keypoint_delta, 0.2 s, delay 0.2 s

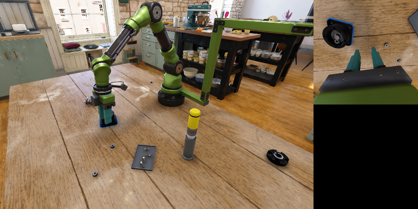R -216 405 541, -7 100 -7, 70 0 -71, 34. Camera 494, 1 52 85, 100 -1 0

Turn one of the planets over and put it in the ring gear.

R529540436486498477497498490
